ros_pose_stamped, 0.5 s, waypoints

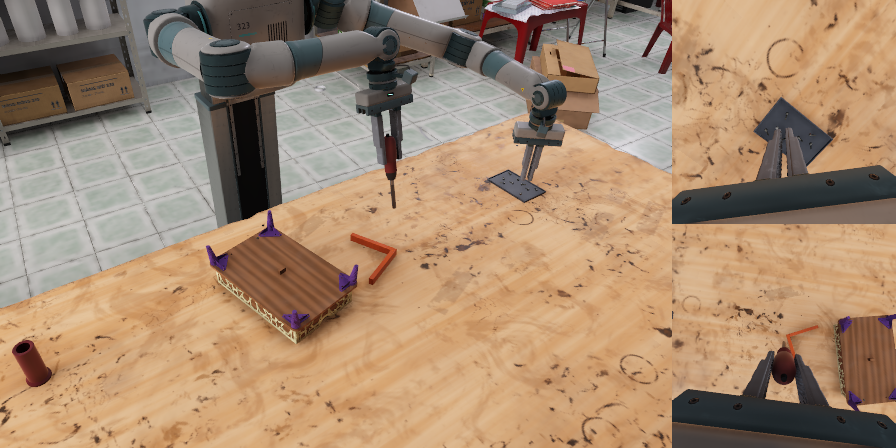R 605 76 1021, 24 0 -97, 0 -100 0, 35. L 653 570 815, -2 2 -100, -67 -74 0, 8. Base. Camera 1458 -644 1684, -66 44 -62, 55 83 0
right_pose: {position: {x: 0.6051, y: 0.0762, z: 1.0211}, orientation: {x: 0.993, y: -0.002, z: 0.120, w: 0.001}}
right_gripper: {position: 0.0355}
left_pose: {position: {x: 0.6528, y: 0.5696, z: 0.8149}, orientation: {x: -0.933, y: 0.359, z: 0.015, w: 0.005}}
left_gripper: {position: 0.0080}
base: {forward: 0.0000, left: 0.0000, turn_left: 0.000}

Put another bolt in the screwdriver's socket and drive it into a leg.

right_pose: {position: {x: 0.6050, y: 0.0763, z: 1.0219}, orientation: {x: 0.993, y: -0.002, z: 0.120, w: 0.002}}
right_gripper: {position: 0.0000}
left_pose: {position: {x: 0.6574, y: 0.5600, z: 0.8188}, orientation: {x: -0.846, y: 0.532, z: 0.014, w: 0.007}}
left_gripper: {position: 0.0090}
